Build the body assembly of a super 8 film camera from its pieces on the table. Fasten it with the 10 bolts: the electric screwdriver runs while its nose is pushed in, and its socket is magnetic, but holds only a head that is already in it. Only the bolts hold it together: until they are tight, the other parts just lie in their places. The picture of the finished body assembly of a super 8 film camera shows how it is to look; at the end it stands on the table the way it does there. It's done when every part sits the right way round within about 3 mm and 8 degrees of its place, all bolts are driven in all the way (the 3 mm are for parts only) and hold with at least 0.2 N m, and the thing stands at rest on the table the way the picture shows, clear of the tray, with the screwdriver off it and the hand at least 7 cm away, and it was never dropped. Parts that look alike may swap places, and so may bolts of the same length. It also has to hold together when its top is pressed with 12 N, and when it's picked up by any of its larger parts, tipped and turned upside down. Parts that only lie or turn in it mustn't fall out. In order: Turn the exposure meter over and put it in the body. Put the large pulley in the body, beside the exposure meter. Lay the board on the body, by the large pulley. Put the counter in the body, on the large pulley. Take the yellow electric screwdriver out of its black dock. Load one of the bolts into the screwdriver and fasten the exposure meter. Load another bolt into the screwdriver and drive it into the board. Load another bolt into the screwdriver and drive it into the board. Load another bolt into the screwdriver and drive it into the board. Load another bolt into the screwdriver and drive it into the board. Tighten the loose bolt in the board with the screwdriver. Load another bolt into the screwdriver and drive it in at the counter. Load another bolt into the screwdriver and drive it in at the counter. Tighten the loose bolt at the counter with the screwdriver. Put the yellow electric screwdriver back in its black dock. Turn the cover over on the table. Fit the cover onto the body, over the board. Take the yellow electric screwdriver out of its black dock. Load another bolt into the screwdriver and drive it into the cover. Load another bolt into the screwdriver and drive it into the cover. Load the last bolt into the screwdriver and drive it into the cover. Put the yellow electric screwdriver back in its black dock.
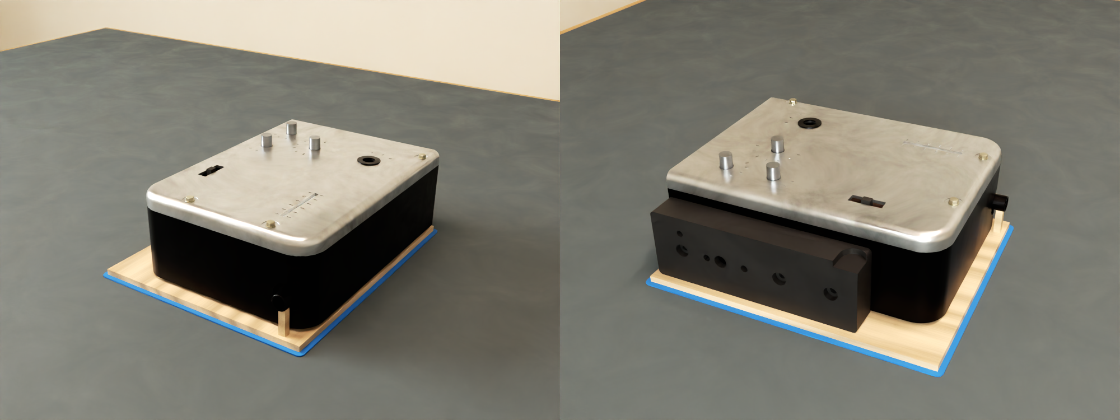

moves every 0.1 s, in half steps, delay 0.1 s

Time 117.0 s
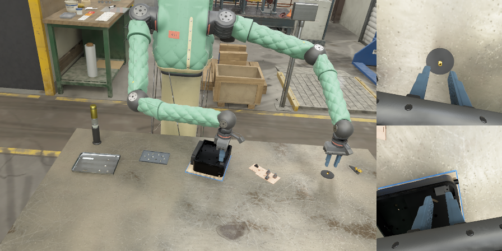C531 R553738572500600500468500405024e443695636 L694748581498600500400498505034e683640698

hold
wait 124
L498498502500500500495
L498504502
L498512502500500498490e487516471
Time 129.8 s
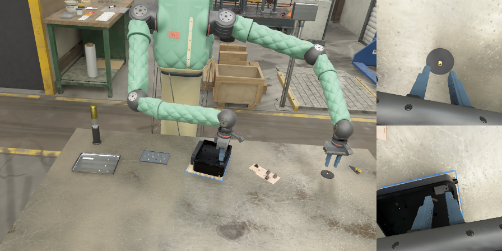C531 R553737572500600500468500405024e443695636 L694749581498600500400498505034e683640698

L495524503500502498500
L494532501500502500500
L496536501
L498532502
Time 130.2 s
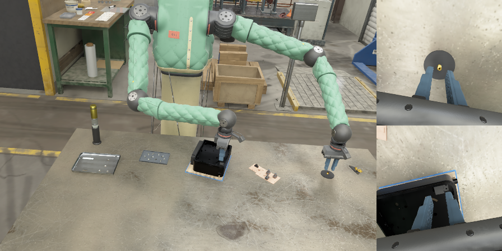C531 R553737572500600500468500405024e443695636 L694755581498600500400498506024e681641695

L498522502
L498514502500500500503
L497506504
L497500504
